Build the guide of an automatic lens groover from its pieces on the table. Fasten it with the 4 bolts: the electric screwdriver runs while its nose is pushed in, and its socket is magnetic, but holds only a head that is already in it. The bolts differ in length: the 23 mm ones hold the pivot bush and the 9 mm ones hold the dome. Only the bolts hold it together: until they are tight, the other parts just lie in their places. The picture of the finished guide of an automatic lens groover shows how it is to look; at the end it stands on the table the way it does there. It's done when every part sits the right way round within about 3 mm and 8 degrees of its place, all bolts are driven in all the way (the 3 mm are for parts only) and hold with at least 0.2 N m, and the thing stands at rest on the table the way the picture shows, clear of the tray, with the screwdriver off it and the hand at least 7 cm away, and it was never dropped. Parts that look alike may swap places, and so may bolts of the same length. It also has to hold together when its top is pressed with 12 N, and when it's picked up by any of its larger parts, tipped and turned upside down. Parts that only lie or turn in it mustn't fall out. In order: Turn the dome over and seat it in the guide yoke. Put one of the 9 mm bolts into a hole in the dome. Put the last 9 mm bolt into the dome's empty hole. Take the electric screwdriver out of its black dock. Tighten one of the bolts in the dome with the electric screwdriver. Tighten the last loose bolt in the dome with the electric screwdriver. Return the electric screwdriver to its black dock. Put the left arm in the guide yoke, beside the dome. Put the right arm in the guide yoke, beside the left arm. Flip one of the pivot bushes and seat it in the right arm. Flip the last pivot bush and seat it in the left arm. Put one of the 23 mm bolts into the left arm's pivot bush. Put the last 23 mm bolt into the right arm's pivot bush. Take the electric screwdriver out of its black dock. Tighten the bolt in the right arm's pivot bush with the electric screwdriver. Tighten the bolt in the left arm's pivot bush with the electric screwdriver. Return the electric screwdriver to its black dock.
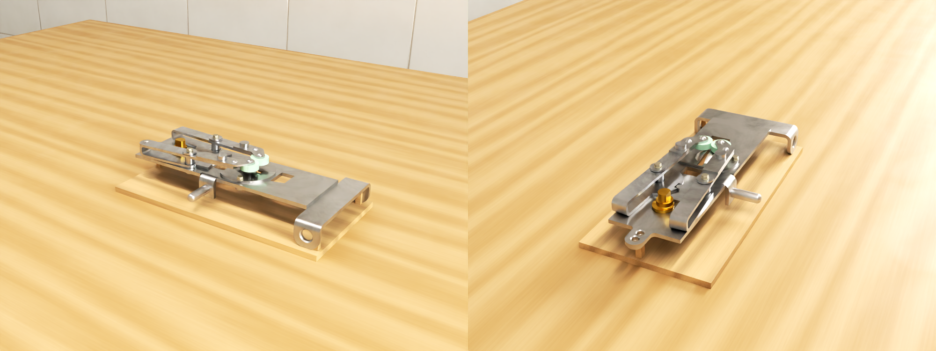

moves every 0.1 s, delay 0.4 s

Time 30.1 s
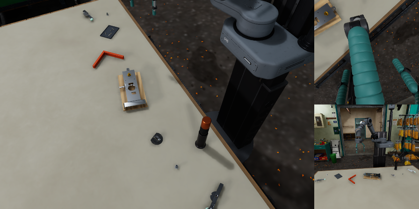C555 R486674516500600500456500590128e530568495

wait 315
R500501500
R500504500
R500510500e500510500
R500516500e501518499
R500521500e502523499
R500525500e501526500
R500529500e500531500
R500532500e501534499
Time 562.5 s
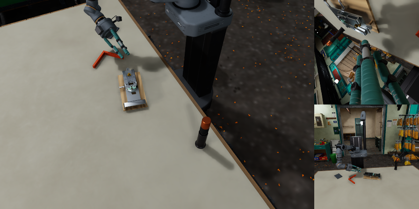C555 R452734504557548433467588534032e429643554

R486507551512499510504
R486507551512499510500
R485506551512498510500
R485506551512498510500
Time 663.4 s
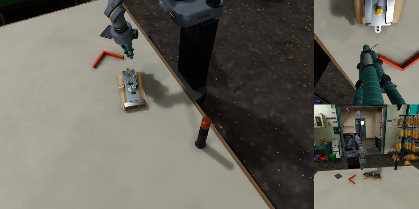C555 R461733497511598515439519423009e470615517

B500550500
B500544500
B500538500
B500532500
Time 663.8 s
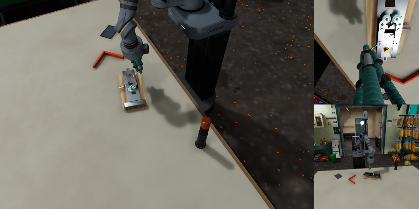C555 R475733468511598515439519423009e483615491

B500524500
B500517500
B500510500
hold
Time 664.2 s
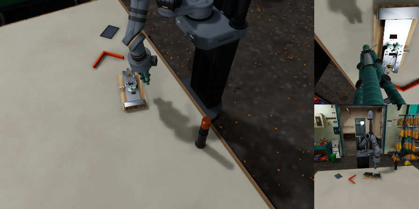C555 R484733450511598515439519423009e491615474

hold
hold
hold
hold
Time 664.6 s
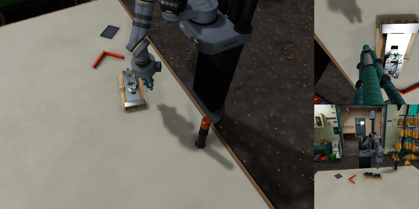C555 R488733443511598515439519423009e495615466

hold
hold
hold
hold
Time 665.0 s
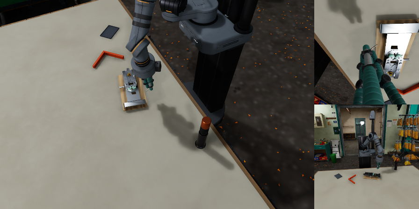C555 R487733443511598515439519423009e495615467

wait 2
R498500500499502500500
R495500499498505501500
R489500499495511502500
R482499499492517503500
R477499499490521503500
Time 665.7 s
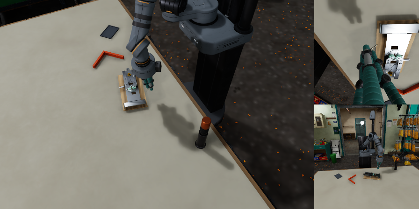C555 R488733443511598515439519423009e495615466

R475499498489523502500
R475499497488524501500
R476498498488524499500
R476497501487524498500
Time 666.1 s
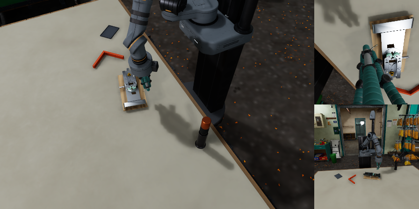C555 R484733442511599508430514430009e492614471

R477498504487524497500
R479498507487524496500
R480498508487523495500
R481497509486522493500
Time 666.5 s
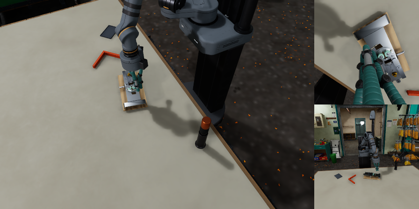C555 R472732441508599486408502462009e487613481

R481497510486522492500
R483497511486522491500
R486497511486521490500
R489497512485520489500
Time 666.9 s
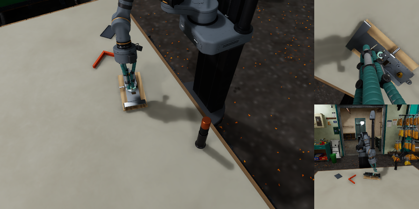C555 R462732444504594466400503497009e482614494

R492497513485520488500
R494497513485519486500
R495497514485518486500
R496497514485517485500
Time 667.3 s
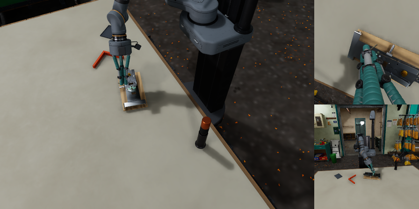C555 R455731449501585448406519528009e479619509

R497497515485516484500
R499497514485515483500
R501497512485514482500
R503497510485513482500
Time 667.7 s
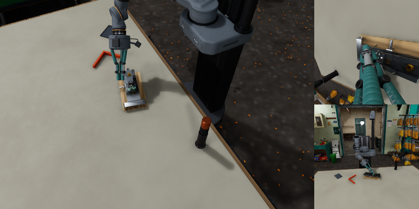C555 R451730455499572430424544547009e477626522

R505497509485512481500
R506498509485511481500
R506498509485510480500
R506501509486508481500
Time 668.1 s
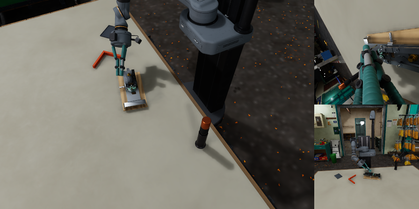C555 R451728461497555417451571549009e473633531

R505505507488506484500
R503512504491504489500
R502519502
R501520500499500498500
